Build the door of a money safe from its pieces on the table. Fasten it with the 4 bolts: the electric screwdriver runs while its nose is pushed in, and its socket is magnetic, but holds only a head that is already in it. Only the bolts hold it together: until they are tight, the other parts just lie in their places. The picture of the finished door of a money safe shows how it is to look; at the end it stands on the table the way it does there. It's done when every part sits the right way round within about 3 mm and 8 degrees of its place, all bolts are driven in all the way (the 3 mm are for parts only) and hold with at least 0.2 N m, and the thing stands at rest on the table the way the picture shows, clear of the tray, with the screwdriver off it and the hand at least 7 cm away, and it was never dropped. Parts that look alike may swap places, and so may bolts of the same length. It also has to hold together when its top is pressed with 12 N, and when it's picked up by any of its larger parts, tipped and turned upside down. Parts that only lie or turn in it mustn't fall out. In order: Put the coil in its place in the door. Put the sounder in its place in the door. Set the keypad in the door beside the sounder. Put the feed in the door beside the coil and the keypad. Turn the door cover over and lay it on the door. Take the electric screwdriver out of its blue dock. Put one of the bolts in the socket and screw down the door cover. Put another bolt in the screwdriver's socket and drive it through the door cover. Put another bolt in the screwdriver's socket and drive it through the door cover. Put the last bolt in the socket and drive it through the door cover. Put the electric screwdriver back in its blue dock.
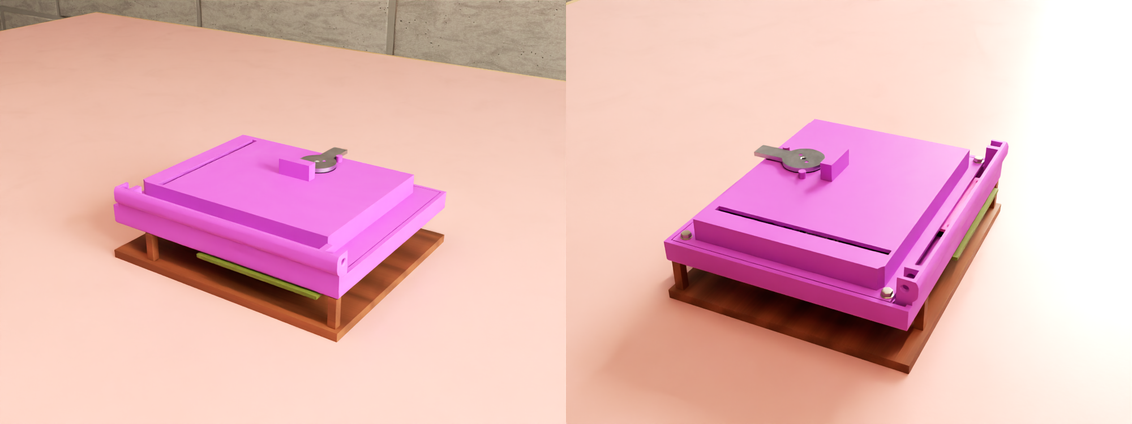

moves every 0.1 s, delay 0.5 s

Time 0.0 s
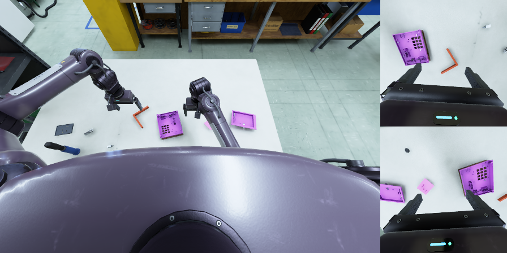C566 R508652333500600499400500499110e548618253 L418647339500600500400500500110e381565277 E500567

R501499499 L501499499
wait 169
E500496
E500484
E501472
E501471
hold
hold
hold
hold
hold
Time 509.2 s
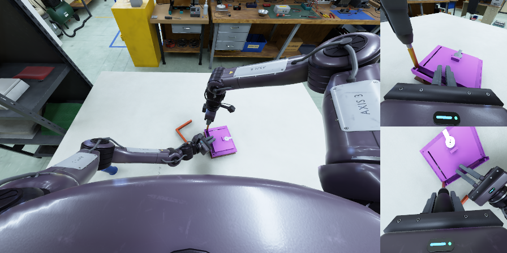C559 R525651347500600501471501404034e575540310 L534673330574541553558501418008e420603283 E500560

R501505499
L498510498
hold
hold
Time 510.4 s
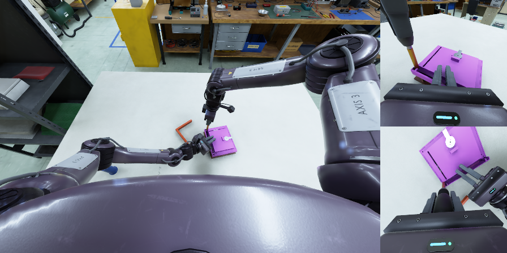C559 R525652347500600500472500404034e575540310 L534673330574541553558501418008e421603283 E500560

hold
hold
R500505499
R500506499
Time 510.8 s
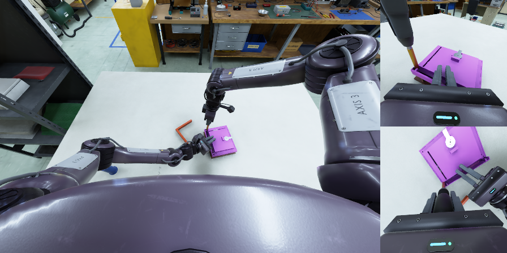C559 R525652347500600500471500404034e575540310 L534673330574541553558501419008e421603283 E500560

L497511499
R501505499
L497510498
hold
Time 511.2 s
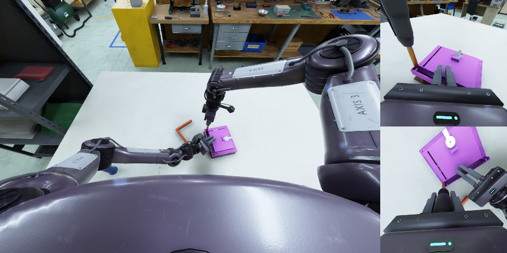C559 R525652347500600500471500404034e575541310 L534673330574541553558501419008e421603283 E500560

R500505499
hold
hold
R501505499
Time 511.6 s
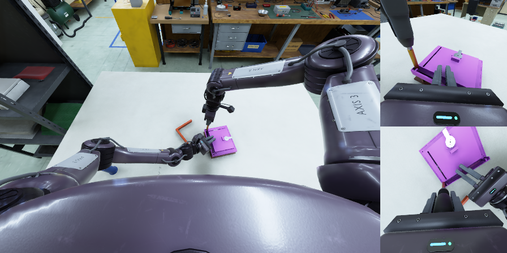C559 R525652347500600500471500404034e575541310 L534673331574540553558501418008e421603283 E500560

hold
hold
R500505499
hold
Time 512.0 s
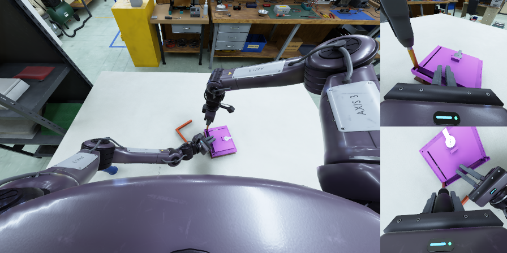C559 R525652347500600500471500404034e575541310 L534673331574541553558501419008e421603283 E500560

hold
hold
Re530589484 Le497513485
hold
